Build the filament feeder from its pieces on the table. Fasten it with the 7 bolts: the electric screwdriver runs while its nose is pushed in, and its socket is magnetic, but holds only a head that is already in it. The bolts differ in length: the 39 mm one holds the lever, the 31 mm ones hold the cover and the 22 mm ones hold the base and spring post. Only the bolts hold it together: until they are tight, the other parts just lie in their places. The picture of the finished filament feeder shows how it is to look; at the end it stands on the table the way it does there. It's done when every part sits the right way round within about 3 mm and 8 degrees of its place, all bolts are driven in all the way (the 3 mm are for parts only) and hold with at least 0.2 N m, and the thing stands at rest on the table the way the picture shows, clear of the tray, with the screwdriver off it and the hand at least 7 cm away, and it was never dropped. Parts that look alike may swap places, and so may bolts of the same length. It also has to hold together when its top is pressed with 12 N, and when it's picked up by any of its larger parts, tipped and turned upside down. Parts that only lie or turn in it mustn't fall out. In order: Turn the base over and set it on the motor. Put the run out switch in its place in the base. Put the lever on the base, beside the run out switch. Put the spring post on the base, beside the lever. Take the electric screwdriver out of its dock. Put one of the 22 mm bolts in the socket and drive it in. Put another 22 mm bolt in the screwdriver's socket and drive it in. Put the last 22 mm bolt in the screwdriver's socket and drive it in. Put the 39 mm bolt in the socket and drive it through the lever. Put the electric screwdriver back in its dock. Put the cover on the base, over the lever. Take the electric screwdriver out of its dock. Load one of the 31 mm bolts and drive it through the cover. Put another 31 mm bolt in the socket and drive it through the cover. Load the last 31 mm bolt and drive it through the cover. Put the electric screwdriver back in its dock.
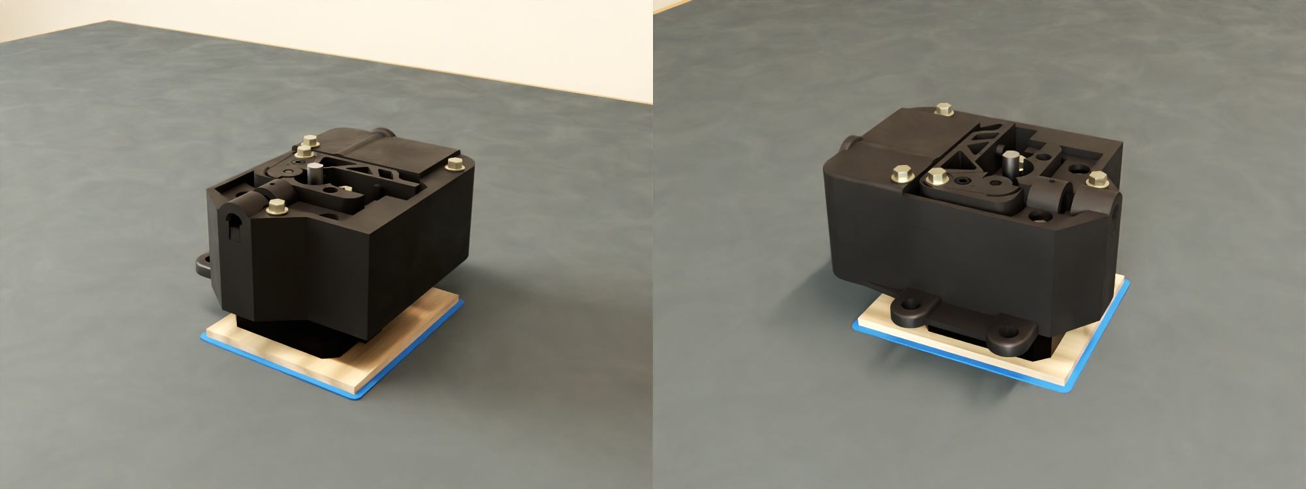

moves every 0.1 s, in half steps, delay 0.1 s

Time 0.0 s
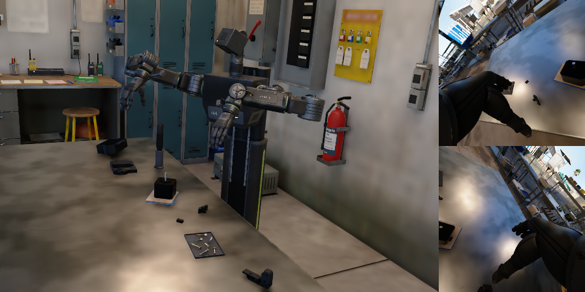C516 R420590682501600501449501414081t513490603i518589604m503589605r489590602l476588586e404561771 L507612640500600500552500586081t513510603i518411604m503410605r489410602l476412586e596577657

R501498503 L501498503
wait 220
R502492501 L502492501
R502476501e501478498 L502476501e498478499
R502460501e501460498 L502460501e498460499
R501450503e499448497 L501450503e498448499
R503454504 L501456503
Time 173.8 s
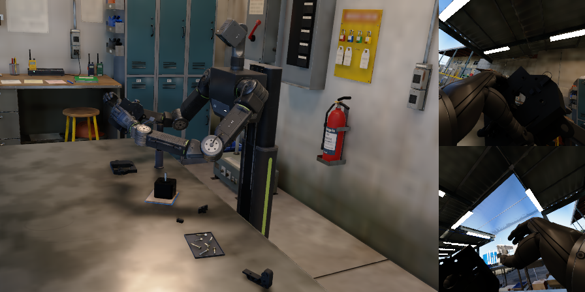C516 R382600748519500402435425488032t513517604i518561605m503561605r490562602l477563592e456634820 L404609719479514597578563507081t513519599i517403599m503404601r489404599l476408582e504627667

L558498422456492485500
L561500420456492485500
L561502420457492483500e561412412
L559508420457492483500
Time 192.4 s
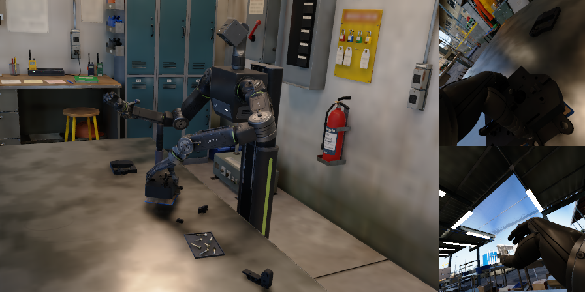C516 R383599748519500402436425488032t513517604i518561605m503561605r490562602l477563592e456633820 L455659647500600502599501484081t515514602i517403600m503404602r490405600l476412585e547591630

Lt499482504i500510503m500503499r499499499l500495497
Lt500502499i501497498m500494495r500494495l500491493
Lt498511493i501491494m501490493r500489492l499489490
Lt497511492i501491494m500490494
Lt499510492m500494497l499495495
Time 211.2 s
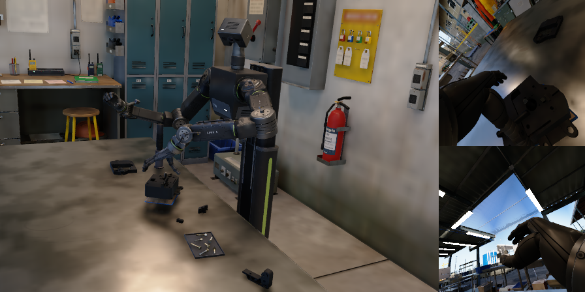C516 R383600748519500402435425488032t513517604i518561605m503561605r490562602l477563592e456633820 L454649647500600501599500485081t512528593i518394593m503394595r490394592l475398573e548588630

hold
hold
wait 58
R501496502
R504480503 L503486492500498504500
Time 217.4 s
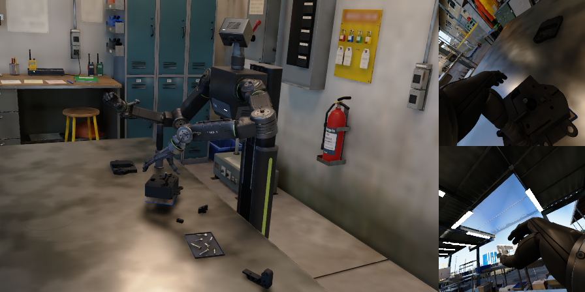C516 R383600748519500402435425488032t513517604i518561605m503561605r490562602l477563592e456633820 L454649647500600501599500485081t512528593i518394593m503394595r490394592l475398573e549588630

R504456503 L504470480500496509500
R504426505 L507448461500492518500
R506402504 L509432446501488524500
R506400504 L510418435501486529500
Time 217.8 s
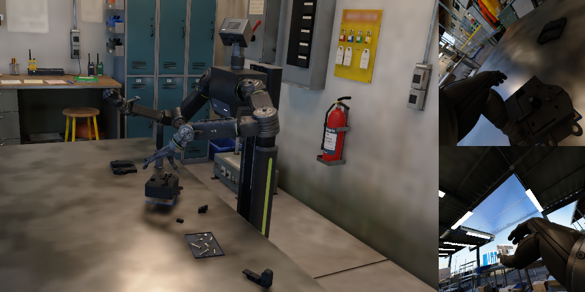C516 R383594748519500402435425487032t513517604i518561605m503561605r490562602l477563592e454632821 L454645644495600501599505487081t512528593i518394593m503394595r490394592l475398573e551586629

R505414502 L509412431499484530500
R503444501 L506408430500484531500
R500472500 L504408431500484531500
L505410433502484530500
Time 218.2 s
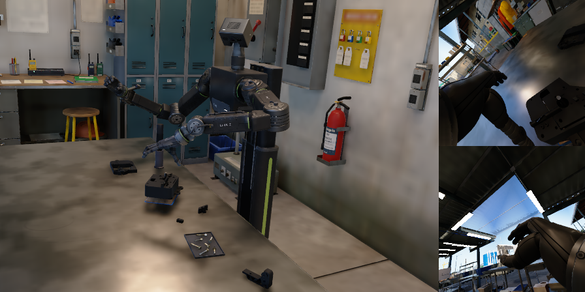C516 R383580748519500402435425487032t513517604i518561605m503561605r490562602l477563592e450627825 L455633634481598501598519494081t512528593i518394593m503394595r490394592l475398573e560581630

L509412436501484529500
L511426446501486524500
L508442458499490521500
L506464475500494513500
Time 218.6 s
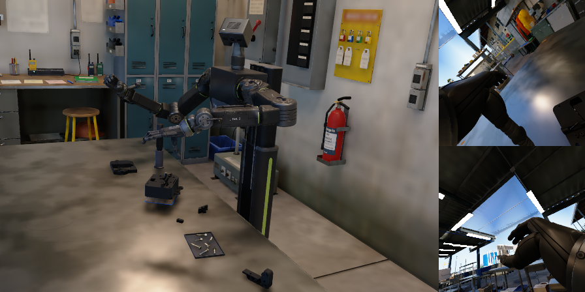C516 R383578748519500402435425487032t513517604i518561605m503561605r490562602l477563592e449626825 L455616621463593498593537504081t512528593i518394593m503394595r490394592l475398573e567576631

hold
hold
hold
L503498501
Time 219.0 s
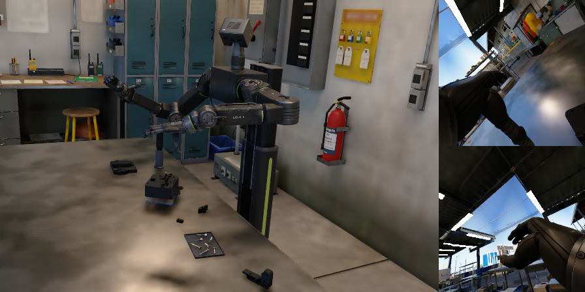C516 R383578748519500402435425487032t513517604i518561605m503561605r490562602l477563592e449626825 L456612618458591497590542506081t512528593i518394593m503394595r490394592l475398573e568575632

hold
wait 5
B499504500
B498510500
B496517500
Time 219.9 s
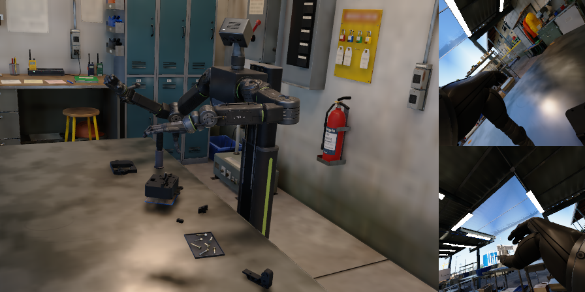C516 R383579747519500402435425488032t513517604i518561605m503561605r490562602l477563592e450626824 L456611617458591497590542506081t512528593i518394593m503394595r490394592l475398573e569575631

B495524501
B493531501
B492537500
B490542500
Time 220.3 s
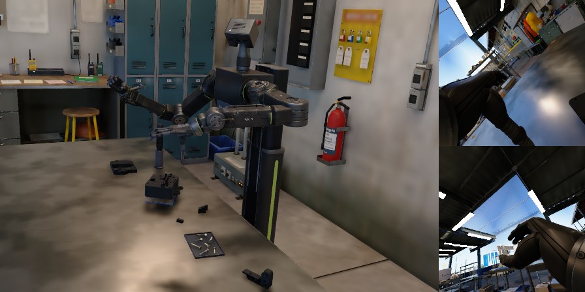C516 R391579738519500402435425487032t513517604i518561605m503561605r490562602l477563592e456626816 L464611608458591497590542506081t512528593i518394593m503394595r490394592l475398573e575575624

B489547501
B488553501
B488557501
B487561501
